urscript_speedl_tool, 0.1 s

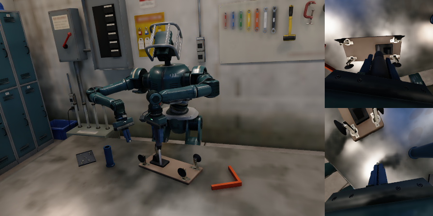R -250 587 1218, 22 94 -25, -77 0 -64, 2. L -70 508 1041, -1 100 -1, -59 1 80, 36. Base. Camera 677, -3 32 95, 100 10 0

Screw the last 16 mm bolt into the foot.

speedl(in_tool([0.000, 0.000, 0.000, 0.00, 0.00, 0.00]), a=5) # right
rq_move(255) # right
speedl(in_tool([0.001, 0.000, 0.000, -0.01, -0.08, -0.57]), a=5) # left
rq_move(255) # left
set_base([0.000, 0.000, 0.00])
